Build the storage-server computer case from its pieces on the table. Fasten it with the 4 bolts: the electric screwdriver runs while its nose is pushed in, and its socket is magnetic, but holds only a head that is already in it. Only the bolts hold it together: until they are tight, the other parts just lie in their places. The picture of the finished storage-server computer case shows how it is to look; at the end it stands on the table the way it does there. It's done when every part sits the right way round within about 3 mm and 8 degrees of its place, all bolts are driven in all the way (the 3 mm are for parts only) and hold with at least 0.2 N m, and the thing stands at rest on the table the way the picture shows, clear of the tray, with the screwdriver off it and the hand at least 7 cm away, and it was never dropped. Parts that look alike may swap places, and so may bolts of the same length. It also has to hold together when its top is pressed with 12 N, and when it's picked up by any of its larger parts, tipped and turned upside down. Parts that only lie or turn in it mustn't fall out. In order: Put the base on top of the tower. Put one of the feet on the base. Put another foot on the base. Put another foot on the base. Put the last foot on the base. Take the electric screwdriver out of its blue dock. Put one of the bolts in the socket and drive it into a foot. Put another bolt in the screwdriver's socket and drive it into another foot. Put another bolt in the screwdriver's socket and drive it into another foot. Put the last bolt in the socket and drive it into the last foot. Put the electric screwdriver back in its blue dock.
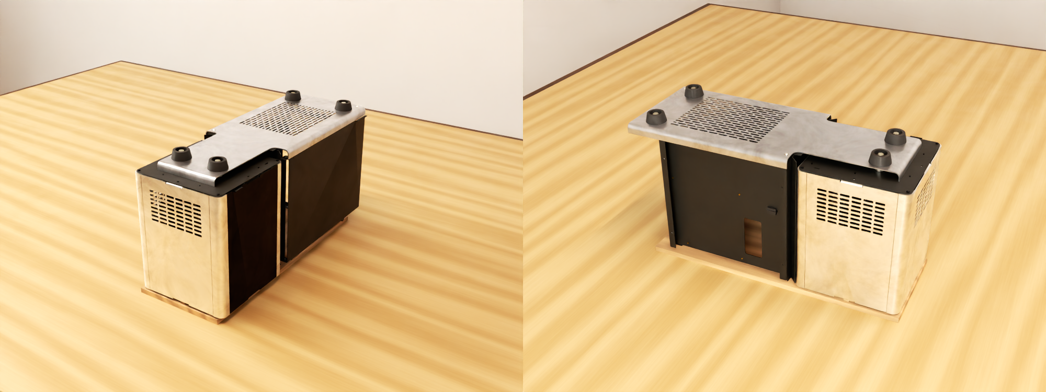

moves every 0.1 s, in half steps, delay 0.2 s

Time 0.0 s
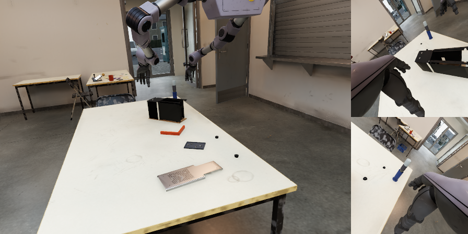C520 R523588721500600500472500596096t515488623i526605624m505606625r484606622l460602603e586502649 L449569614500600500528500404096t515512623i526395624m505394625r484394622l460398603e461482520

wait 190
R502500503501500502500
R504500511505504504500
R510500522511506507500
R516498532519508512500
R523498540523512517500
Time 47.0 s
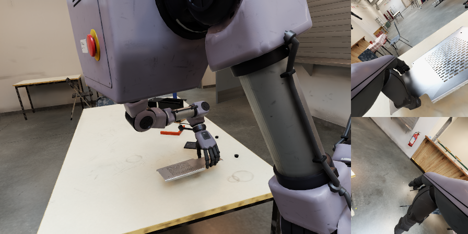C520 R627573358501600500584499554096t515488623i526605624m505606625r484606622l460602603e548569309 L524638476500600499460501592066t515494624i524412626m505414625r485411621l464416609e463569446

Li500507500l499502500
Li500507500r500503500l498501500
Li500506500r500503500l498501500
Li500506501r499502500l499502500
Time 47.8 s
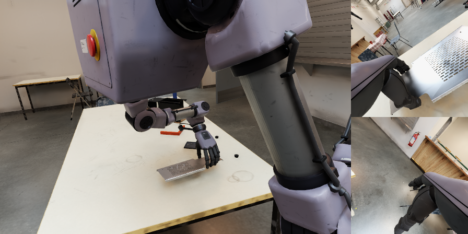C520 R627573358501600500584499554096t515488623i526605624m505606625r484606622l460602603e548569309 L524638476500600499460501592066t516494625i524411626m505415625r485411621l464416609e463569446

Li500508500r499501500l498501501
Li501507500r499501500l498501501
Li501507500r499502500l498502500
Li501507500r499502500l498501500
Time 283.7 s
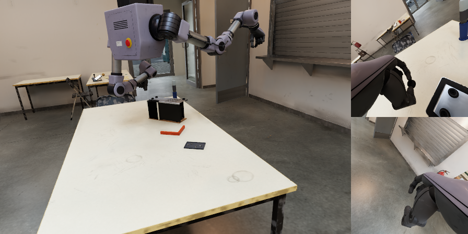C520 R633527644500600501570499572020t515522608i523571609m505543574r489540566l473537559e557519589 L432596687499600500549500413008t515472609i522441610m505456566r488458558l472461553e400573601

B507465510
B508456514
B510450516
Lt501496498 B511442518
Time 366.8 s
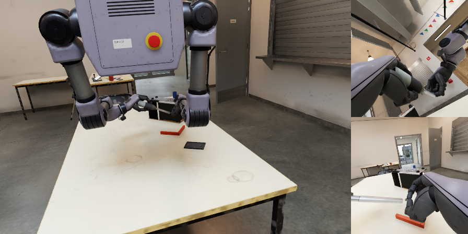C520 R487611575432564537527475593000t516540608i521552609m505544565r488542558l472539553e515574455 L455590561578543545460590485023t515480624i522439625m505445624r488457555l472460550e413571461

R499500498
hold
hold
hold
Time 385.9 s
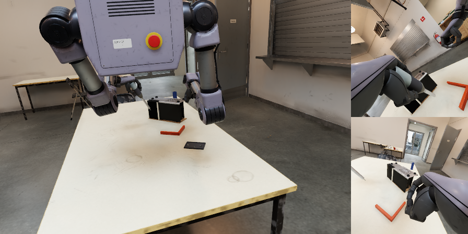C520 R511591572460590517505484599000t516541608i521551609m505544569r488541561l473539555e531574461 L436573586533586539434551445022t515479624i522438625m505446624r488457555l472460550e421563479

R545452490490486471500 L467462551476484526500
R546450492490486471500 L466462554476484523500
R544450493492488470500 L462460559475484524500
R542454492492488470500 L467462556475484521500
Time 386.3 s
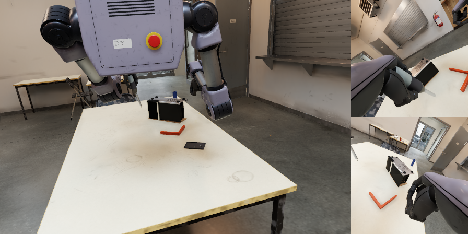C520 R521582570479598507493492599000t516541608i521551609m505544569r488541561l473539555e540572468 L428566596513596526434528430022t516479624i522438625m505446624r488457555l472460550e423552493

R532466491493490476500 L477468543480486518500
R520478495495492484500 L485480527486490512500
R511490496 L493490511492496507500
Li498528486
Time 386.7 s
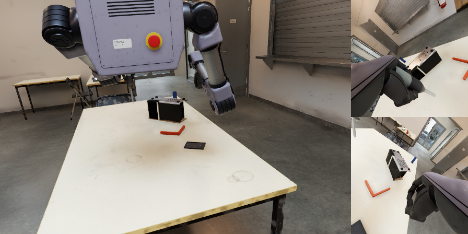C520 R530573568497600501485498599000t516541608i521551609m505544569r488541561l473539555e545569475 L421559607497599512440507421022t516479624i522438625m505446624r488457555l472460550e421536507

R500500500500500500500
hold
hold
hold
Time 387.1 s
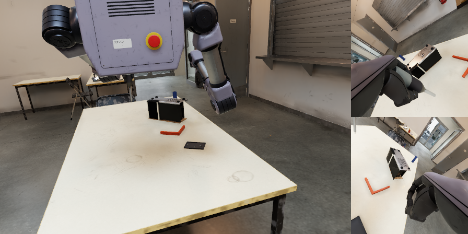C520 R531572567500600501484499599000t516541608i521551609m505544569r488541561l473539555e546568476 L421558607495599509440505420022t516479624i522438625m505446624r488457555l472460550e421533510

Lt505462485
hold
B503500499
B512498496
B524496493
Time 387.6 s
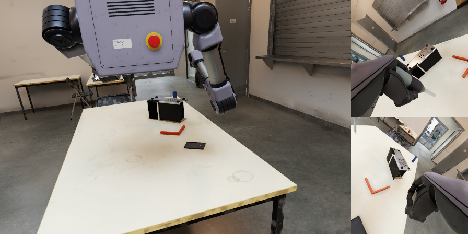C520 R531572567500600501484499599000t516541608i521551609m505544569r488541561l473539555e546569476 L421558607495599509440505420022t515479624i522438625m505446624r488457555l472460550e421533509

B536494489
B547493485
L500496504 B556491483
B561490482
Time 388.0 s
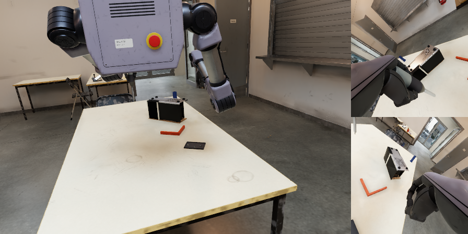C520 R533573575499600501485499599000t516541608i521551609m505544569r488541561l473539555e547569484 L424559617495599510439505421022t515479624i522438625m505446624r488457555l472460550e422533519

B563490481
B563490480
B562490481
B555491483
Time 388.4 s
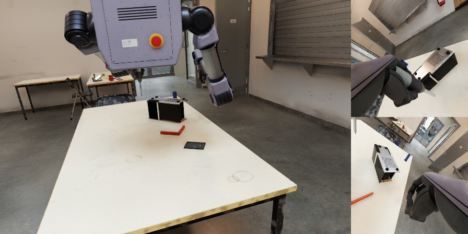C520 R541572597499600501491499600000t516541608i521551609m505544569r488541561l473539555e549569505 L434558645496599510434505425022t515478624i522438625m505446624r488457555l472460550e427533547

B547492485
B537494488
B525496492
B512498497
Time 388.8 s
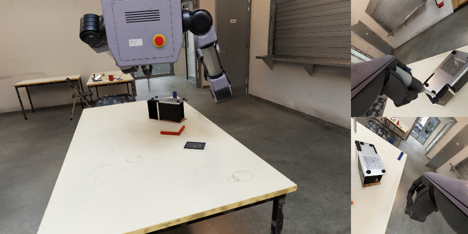C520 R548572616500600501495499600000t516541608i521551609m505544569r488541561l473539555e553568525 L444558669496599510431505428021t515478624i522438625m505446624r488457555l472460550e433533574

hold
hold
hold
hold
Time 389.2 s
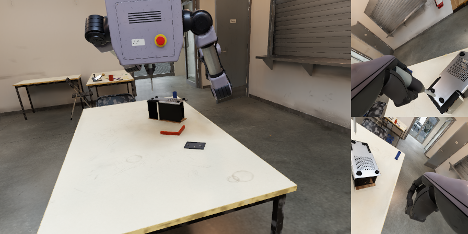C520 R552572623500600501497499600000t516541608i521551609m505544569r488541561l473539555e554568531 L448558678497599510430505429021t515478623i522438625m505446624r488457555l472460550e435533581

hold
hold
hold
hold
hold
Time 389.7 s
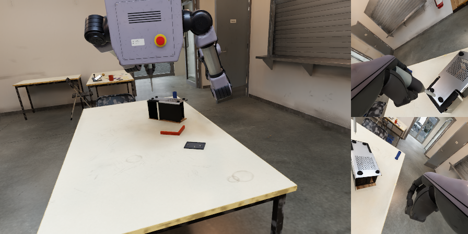C520 R552572623500600501497499600000t516541608i521551609m505544569r488541561l473539555e554569531 L448558678497599510430505429021t515478623i522438625m505446624r488457555l472460550e435533581

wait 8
L498508497
L493524492
L492536491
L494538497500498500500
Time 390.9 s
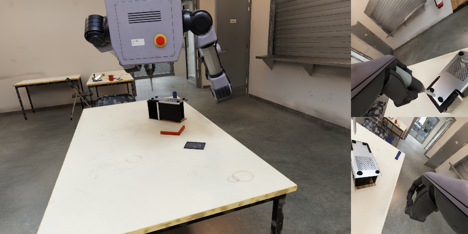C520 R552572623500600501497499600000t516541608i521551609m505544569r488541561l473539555e554569531 L448560677497599510430505429021t515478623i522438625m505446624r488457555l472460550e435533581

L497530499
hold
hold
hold
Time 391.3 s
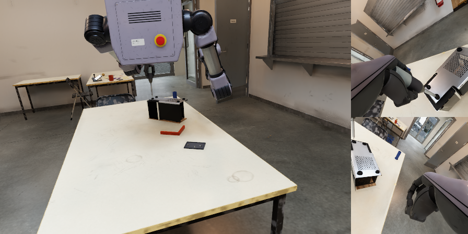C520 R552572623500600501497499600000t516541608i521551609m505544569r488541561l473539555e554569531 L447567676497599510430505429021t515478623i522438625m505446624r488457555l472460550e434537578

hold
hold
hold
hold
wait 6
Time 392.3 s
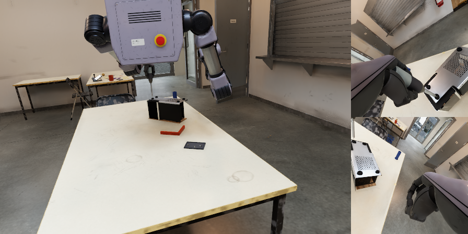C520 R552572623500600501497499600000t516541608i521551609m505544569r488541561l473539555e554569531 L447567676497599510430505429021t515478623i522438625m505446624r488457555l472460550e434537578

hold
Li498529486
hold
hold
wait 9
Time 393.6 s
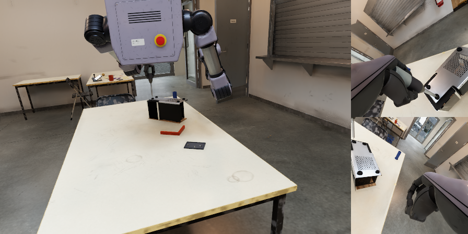C520 R552572623500600501497499600000t516541608i521551609m505544569r488541561l473539555e554569531 L447567676497599510430505429021t515478623i522438625m505446624r488457555l472460550e434537578

hold
hold
hold
hold
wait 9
